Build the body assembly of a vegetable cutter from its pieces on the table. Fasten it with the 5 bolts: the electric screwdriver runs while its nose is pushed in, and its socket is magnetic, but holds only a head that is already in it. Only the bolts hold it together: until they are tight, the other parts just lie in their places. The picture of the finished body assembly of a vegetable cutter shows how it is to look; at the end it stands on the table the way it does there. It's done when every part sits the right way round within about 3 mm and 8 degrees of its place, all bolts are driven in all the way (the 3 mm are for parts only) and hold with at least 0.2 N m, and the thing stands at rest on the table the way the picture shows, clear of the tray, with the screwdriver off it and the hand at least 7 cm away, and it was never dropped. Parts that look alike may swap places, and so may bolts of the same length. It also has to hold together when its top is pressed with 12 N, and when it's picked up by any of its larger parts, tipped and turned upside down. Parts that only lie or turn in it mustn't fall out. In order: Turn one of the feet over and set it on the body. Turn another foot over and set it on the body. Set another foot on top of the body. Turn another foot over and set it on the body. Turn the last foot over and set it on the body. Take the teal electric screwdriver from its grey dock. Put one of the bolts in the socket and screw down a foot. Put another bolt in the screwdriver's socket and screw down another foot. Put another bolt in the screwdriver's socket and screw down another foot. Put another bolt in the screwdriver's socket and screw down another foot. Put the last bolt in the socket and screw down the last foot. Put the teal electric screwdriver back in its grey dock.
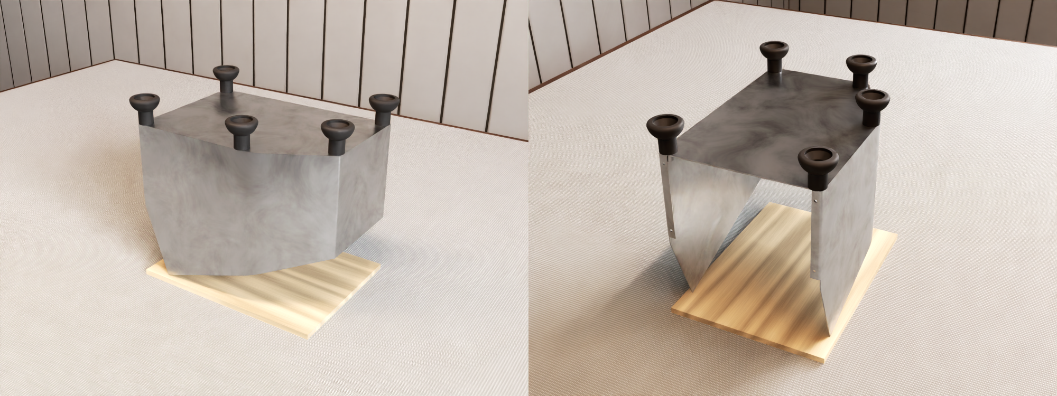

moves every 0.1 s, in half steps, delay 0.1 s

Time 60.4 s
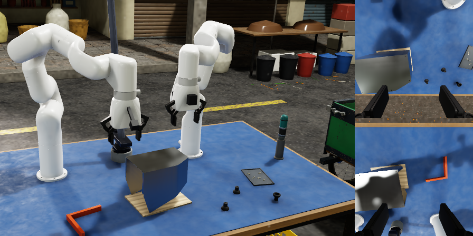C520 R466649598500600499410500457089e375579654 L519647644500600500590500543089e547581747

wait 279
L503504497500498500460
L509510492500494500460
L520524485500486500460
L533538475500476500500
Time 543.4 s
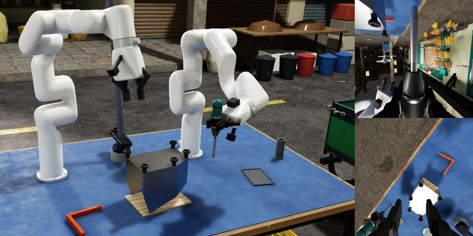C520 R473605588520596479414527543047e383578665 L546633606432517429572499431033e532578730

R468520495516534490500 L603514547500490500500
R473518499516532490500 L601512553500490500500
R471518495518534491500 L600516560502490501500
R469518493518534491500 L592518564502490501500
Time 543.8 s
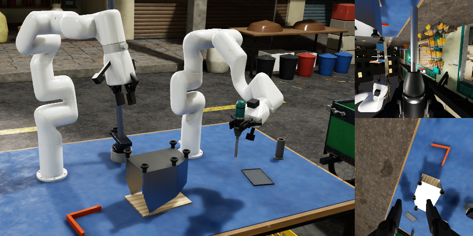C520 R467609587523596485430527566047e380578668 L567636616438517424578500437033e536578729

R473516499516532493500 L584516571500490500500
R468518495516534493500 L585516579500490500500
R467520496519534492500 L581516581499490502500
R470520496519534492500 L574514580499490502500
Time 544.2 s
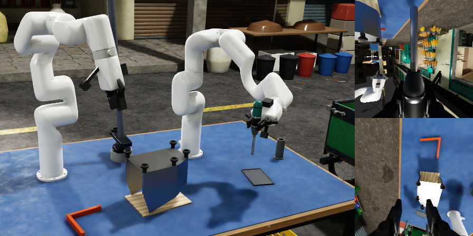C520 R461613586526596491449521584047e378578670 L585639632444517419582500443033e539579730

R468518495518534494500 L569512586500490500500
R468518495519532495500 L566512594500490500500
R468518495519532495500 L561512600500492500500
R469518493518534497500 L557512602500492500500
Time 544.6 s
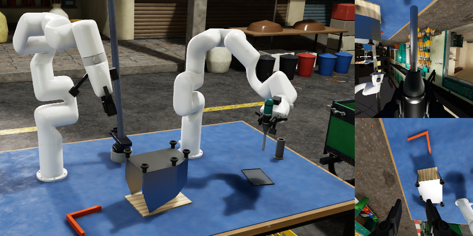C520 R454616586529596498472511595047e376579672 L600642650450516415586500450033e543579731

R471516497518534497500 L554510602500492500500
R470516496521534496500 L554512605500490500500
R468518495521532496500 L551512603500490500500
R471520495520532498500 L551514603500492500500
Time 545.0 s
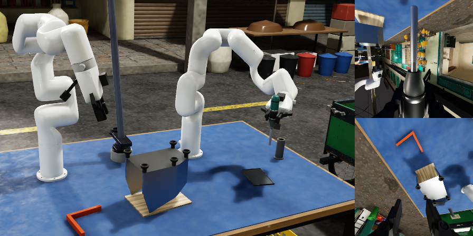C520 R448620585532595503496498600047e375579673 L610645671456517412590500456033e547580733

R474524497520532498500 L551514605499492502500
R477528500521532499500 L548514606499492502500e550516515
R477534500521534499500 L549512609500490500500
R481540498520534501500 L547510604500490500500
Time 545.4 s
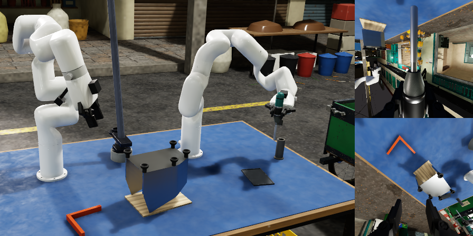C520 R443625584534594509519483597047e375579673 L621648694463516409593500462033e556583734

R486550499520532501500 L545510603500490500500
R493560499522530502500 L550510604499490502500
R497562500520530501500 L551510603497492500500
R502556501517526501500 L551514603500492500500
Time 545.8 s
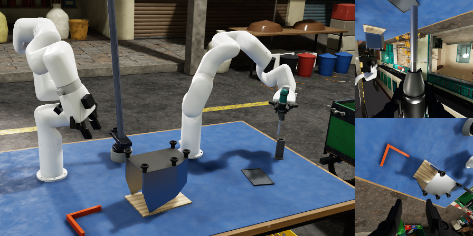C520 R440636584536592515540470586047e376579673 L630650715469516406595500469033e566587739

R502542501510518500500 L543524591500492500500
R502532501506508499500 L531532564500494500500
R500518500 L519536533497496500500
L508528512
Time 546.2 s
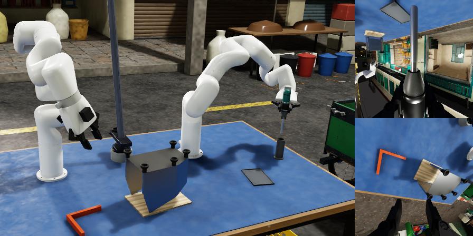C520 R440644584538591518550464579047e377578672 L638656731474516405596500473033e578596745

L501516498
L498508499
hold
R500500500
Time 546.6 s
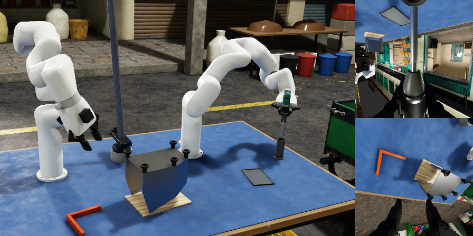C520 R440645584538591518549464579047e377578671 L639659732474515405596500474033e580598746

hold
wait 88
L501506498502500501500
L501516498503500500500
L501524498503500500500
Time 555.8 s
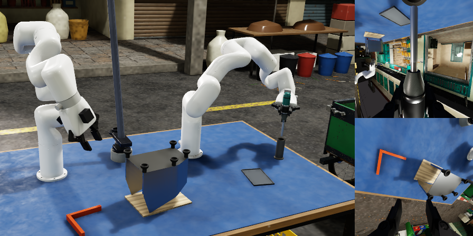C520 R440645584538591517549464579047e377578672 L639660732474516405596500474033e580598746

L501530498
L500532497
L500534497
L500542500
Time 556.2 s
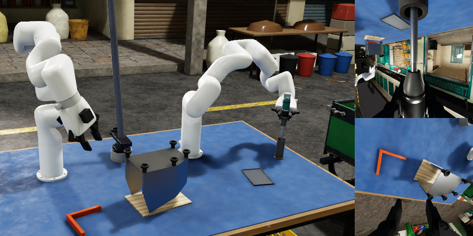C520 R440645584538591517549464579047e377578672 L639665731474517405596500474033e582600746

L500558500
L497568500
L497566500
L500554503
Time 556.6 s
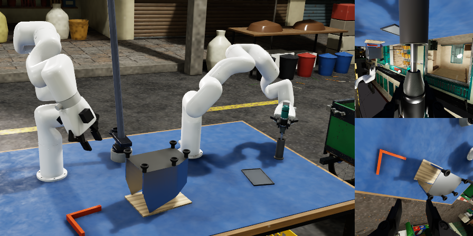C520 R440645584538591517549464579047e377578672 L639676731474517405596500474033e586605746

L500538500
L503522500
L503518500502500501524
L500514500
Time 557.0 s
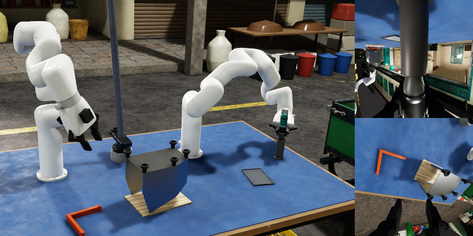C520 R440645584538591517549464579047e377578672 L639685731474517405597500474033e589609747

hold
hold
hold
hold
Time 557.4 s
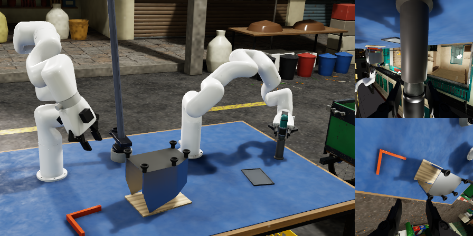C520 R440645584538591518549464579047e377578672 L639687732474517405596501474056e590610747

hold
hold
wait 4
L502500504
L504498511
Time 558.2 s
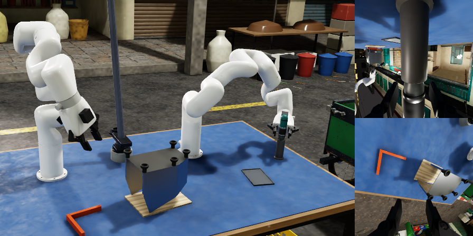C520 R440645584538591518549464579047e377578672 L639687731474517405596501474058e590610747

L507496523
L511490540
L514488555
L516488559
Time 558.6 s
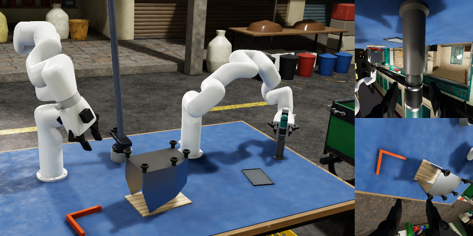C520 R440645584538591518549464579047e377578672 L641685739474518405596501474058e591613751

L513494551
L508496538
L505496519
L504498508
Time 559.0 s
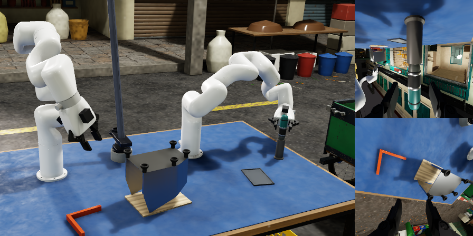C520 R440645584538591517549464579047e377578672 L643684747474518405596501474058e592616756

hold
hold
hold
hold
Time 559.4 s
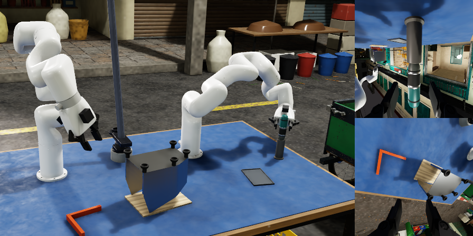C520 R440645584538591518549464579047e377578672 L643684748474517405596501474058e592617756

hold
hold
hold
hold
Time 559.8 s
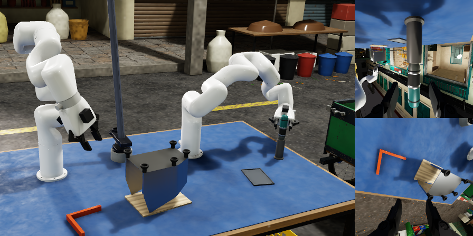C520 R440645584538591518549464579047e377578672 L643684748474517405596501474058e592617756

hold
hold
hold
hold
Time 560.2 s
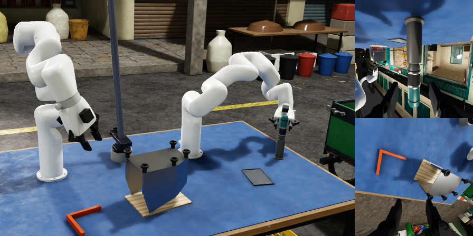C520 R440645584538591518549464579047e377578672 L643684748474517405596501474058e592617756

done
